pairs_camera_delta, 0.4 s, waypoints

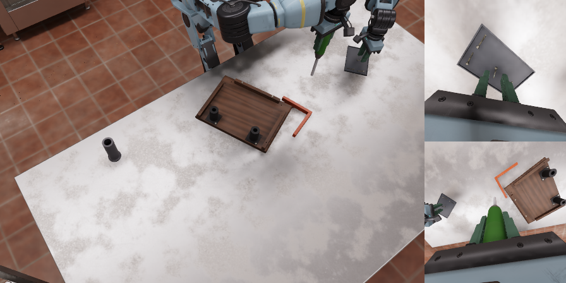R 362 -321 1192, -1 47 88, -82 50 -28, 33. L 644 -365 1546, -1 48 88, -16 -87 47, 26. Base. Camera 1961, 1 -48 -88

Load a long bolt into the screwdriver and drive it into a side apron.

R: position x=+0 y=-1 z=-1 grip=-33 | L: position x=+0 y=+9 z=+12 rotation rx=+0.0 ry=-0.5 rz=-0.9 grip=-13 | base forward=+0 left=+0 turn_left=+0.0
